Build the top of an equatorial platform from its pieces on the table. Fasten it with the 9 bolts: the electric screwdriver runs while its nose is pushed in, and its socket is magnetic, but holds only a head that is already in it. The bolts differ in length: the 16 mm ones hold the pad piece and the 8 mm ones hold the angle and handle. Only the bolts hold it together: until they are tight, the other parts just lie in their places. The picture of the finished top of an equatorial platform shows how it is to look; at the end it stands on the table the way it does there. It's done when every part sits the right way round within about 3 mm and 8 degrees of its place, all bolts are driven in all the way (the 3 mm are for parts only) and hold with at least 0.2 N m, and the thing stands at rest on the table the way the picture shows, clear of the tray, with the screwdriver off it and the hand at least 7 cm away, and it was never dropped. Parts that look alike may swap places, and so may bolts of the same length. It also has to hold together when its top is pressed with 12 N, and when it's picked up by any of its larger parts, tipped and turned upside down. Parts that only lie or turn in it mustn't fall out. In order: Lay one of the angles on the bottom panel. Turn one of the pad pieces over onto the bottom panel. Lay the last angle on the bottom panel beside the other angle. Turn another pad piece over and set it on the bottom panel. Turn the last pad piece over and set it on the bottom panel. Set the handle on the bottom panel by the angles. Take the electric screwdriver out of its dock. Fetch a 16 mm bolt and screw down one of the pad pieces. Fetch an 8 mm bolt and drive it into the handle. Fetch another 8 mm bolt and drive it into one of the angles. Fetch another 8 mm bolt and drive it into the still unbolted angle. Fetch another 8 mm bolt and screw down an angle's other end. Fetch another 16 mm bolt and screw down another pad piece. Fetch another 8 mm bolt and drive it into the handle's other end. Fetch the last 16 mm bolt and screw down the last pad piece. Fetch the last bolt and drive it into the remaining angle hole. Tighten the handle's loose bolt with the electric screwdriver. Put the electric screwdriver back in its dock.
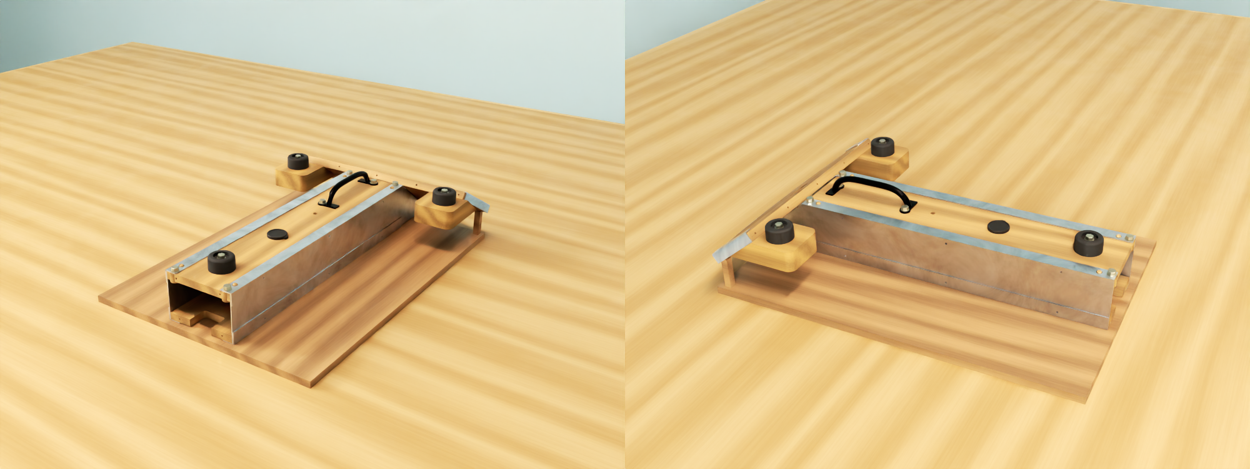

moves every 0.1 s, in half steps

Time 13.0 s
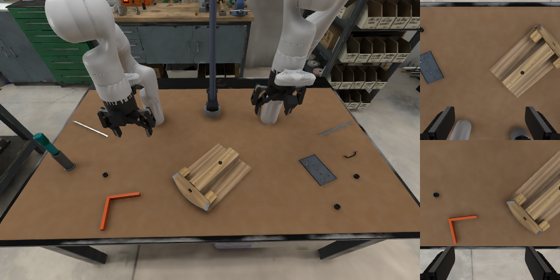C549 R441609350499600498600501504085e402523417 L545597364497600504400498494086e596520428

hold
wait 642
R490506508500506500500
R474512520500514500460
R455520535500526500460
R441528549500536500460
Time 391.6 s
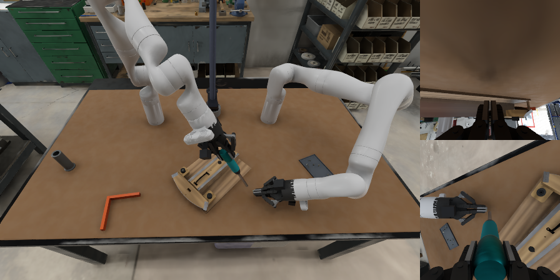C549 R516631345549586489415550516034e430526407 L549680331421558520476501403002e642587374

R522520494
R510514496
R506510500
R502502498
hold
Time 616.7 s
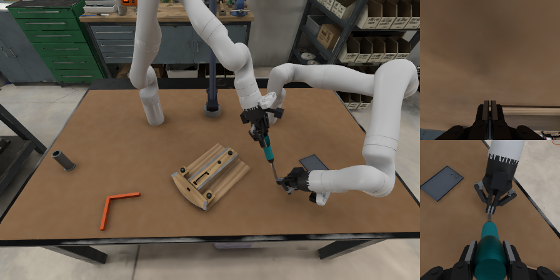C549 R553636366539585465445491417034e463526431 L572676343450576542436500423002e639577376

R502500500524558478500 L500496500496500496500
R502500500524556480500 L500498500496500494500
R500502498524556478500 L500498500494500494500
R502500498524556478500 L500496500494500494500
R502500498524556478500e524508526 L500496500496500494500
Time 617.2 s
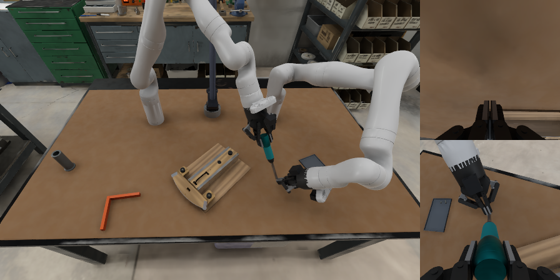C549 R553636366538585464412522457034e469527438 L572675343454581538436500423002e637572378

R500502498524558478500
R500500500522552480500
R500502498514532488500
hold
hold
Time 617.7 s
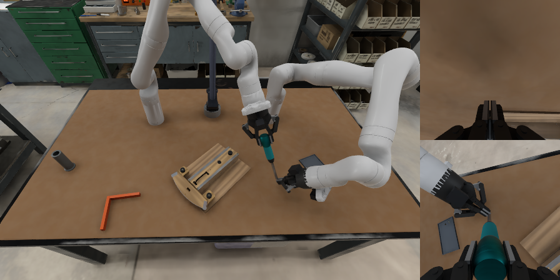C549 R553635366538585464408538495034e472529442 L572675343456582537436500423002e636571378

R500502500
hold
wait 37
L500500502500500500503
hold
L502498500
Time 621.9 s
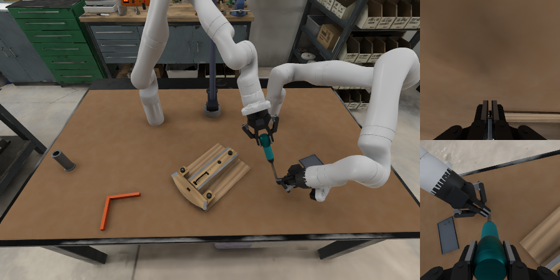C549 R553636366537585464408538494034e472529442 L572675343456582537436500423009e636570379

R494484504 L508486494
R482470506500500502500 L518472492498500498500
R464462505504500506500 L544468493488502492500
R446468497510500510500 L568476501478504484500
R434476489512500512500 L588490513470506476500
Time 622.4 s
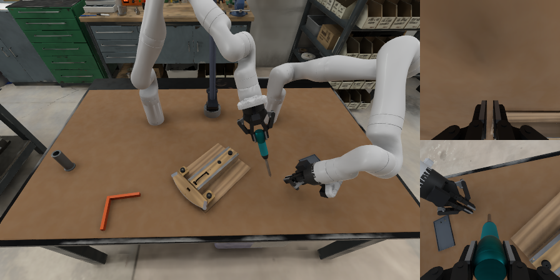C549 R545630367533588467406534496034e467526442 L581669342461587531435498424008e637563385

R434476485512500512500 L596500520466508471505
R436480487512500514500 L602504522463508469500
R434480483512500514500 L600502522463508469500
R436482485512500514500 L600502522465508469497
R440484485512500514500 L594502520467508469500
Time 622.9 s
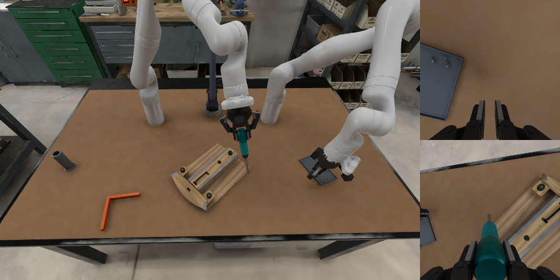C549 R528625363522595478402522499034e461524437 L606669349488599503428493431013e636542407

R446488489510500512500 L584500519470508470500
R452490489508500510500 L572500517474506474500
R458490491508500510500 L566500515478504476500
R462490491508500510500 L552504511482504480500
R464494491508500508500 L536508507488504486500
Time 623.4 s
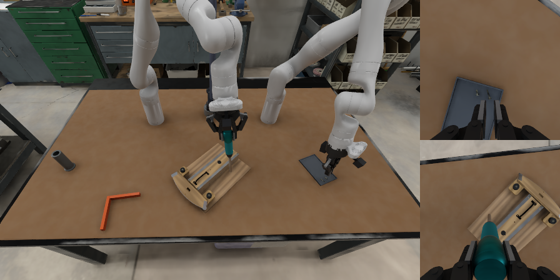C549 R515623360512598487401512501034e460524433 L624670354510598480423495437010e624531416

R466494491506500506500 L524514504492502490500
R468494493506500506500 L522516502492502490500
R460496491508500510500 L518520504494500492500
R450498487510500512500 L510522502496500496500
R448504487510500512500 L502520500
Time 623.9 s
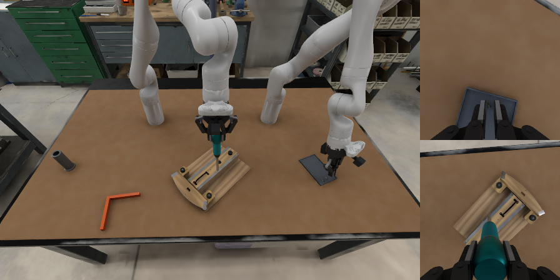C549 R504622357504600494400504501034e460525429 L629675355516595474421496438010e615530410

R462510491508500508500 L500516502e476506474
R478520496504500506500e514508490 L500508500
R488524498
R496520500
R498514500500500500500
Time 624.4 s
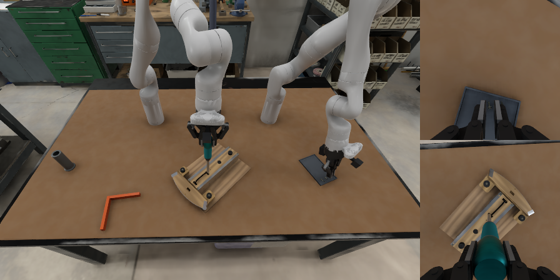C549 R498627356500600498400500501034e461527426 L629677355516595474421496438010e612531407

R500506500
R500502500
hold
hold
hold
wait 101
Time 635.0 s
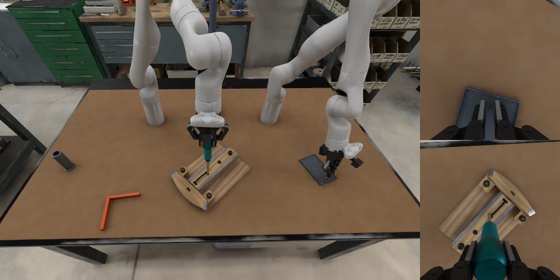C549 R498628356500600498400500501034e462527426 L629677355516595474421496438010e612531407

L500506498
R502500500 L502514498
L500520500500502500500
L502518500
L500518500e522514490
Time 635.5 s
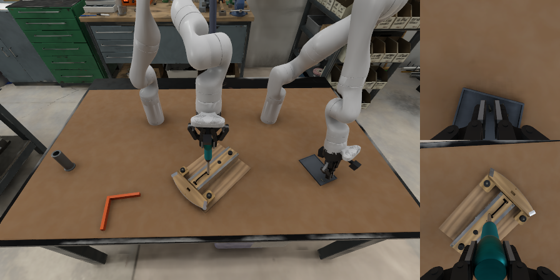C549 R499628356500600498400500501034e462527426 L629681355516595474421496439010e613534403

L500514500
L500514502
L502510500
L500508498
hold
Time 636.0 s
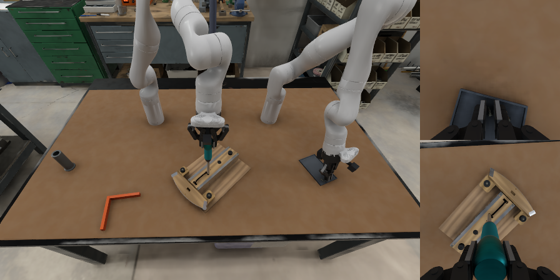C549 R499628356500600498400500501034e462527426 L629684355516595474421496439010e618536402

R500500500
L500502500
hold
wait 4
R500500500
R500502500
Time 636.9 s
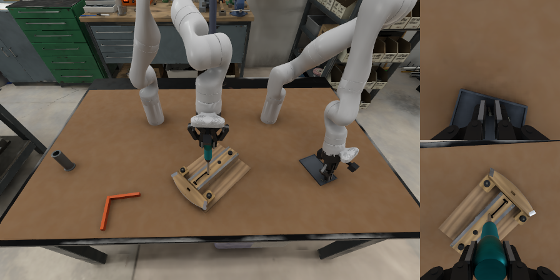C549 R499629356500600498400500501034e462527425 L629684355516595474421496439010e619536402

R500504500
hold
R500502500
hold
hold
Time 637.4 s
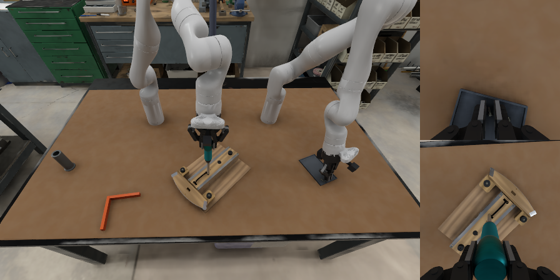C549 R499630356500600498400500501034e462527425 L629684355516595474421496439010e619536402

hold
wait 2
Re490498492
hold
R500498500
R500500502
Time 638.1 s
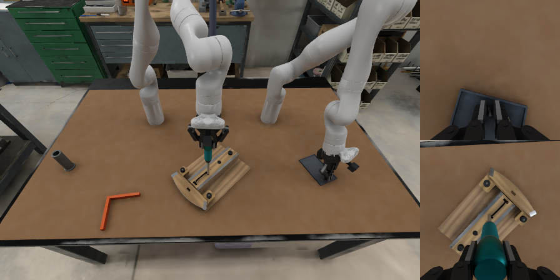C549 R499630356500600498400500501034e461527424 L629684355516595474421496439010e619536402

R500502502
hold
hold
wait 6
R500502500 L500502500500500500495
R500502502
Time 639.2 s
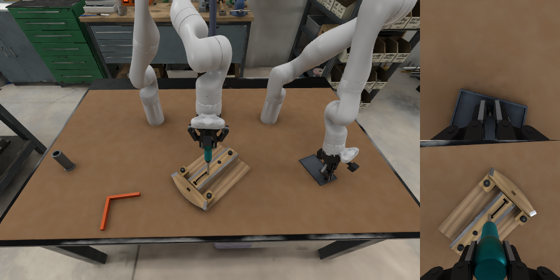C549 R499630356500600498400500501034e461527425 L629684355516595474421496439010e619536402

hold
R500502504
hold
hold
hold
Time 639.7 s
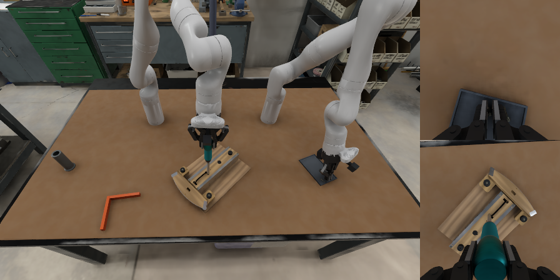C549 R499630357500600497400500501034e461527425 L629684355516595474421496439006e619536402

hold
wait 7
L500496502
R500500502 L500486504
R498500502500500500500 L496482508
R498498502 L492490518
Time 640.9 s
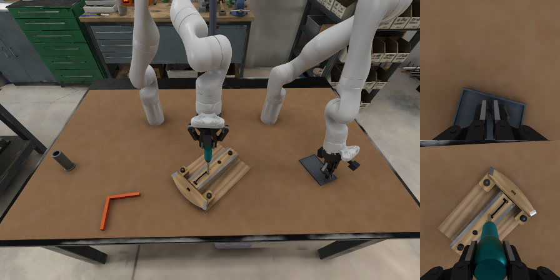C549 R498630357500600498400500501034e461527425 L629682356516595474421496439006e616534404

R498498502 L492502522
L496508514
L496514506
L498512502
L500506500
